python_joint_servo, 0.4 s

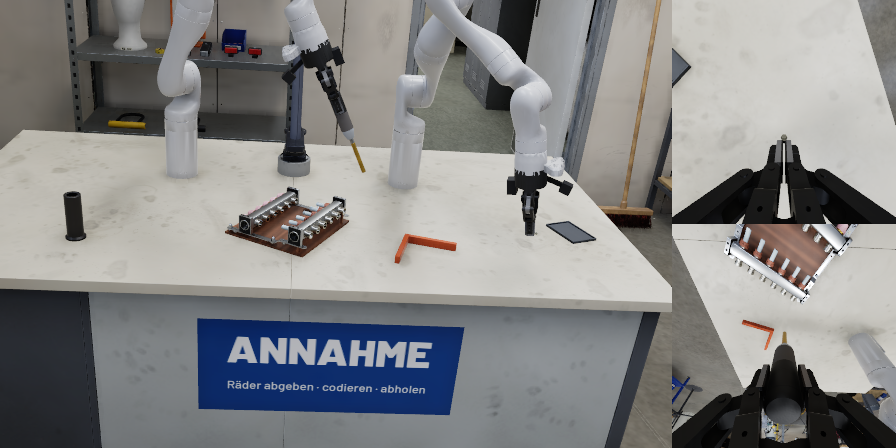R joints 52 19 17 83 -28 64 -115, 403 89 1097, 1 42 -91, -100 -4 -3, 31. L joints -1 42 36 97 -26 42 -20, 524 573 852, 7 15 -99, 92 -39 0, 2. Camera 2093 -18 1566, -90 7 -42, 4 100 7
right.servo_j([0.912, 0.338, 0.302, 1.456, -0.492, 1.126, -2.006])
right.gripper.move(0.031)
left.servo_j([-0.020, 0.731, 0.634, 1.698, -0.462, 0.732, -0.349])
left.gripper.move(0.002)

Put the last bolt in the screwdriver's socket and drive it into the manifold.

right.servo_j([0.911, 0.336, 0.302, 1.457, -0.493, 1.126, -2.005])
right.gripper.move(0.001)
left.servo_j([0.024, 0.654, 0.551, 1.807, -0.406, 0.579, -0.168])
left.gripper.move(0.000)
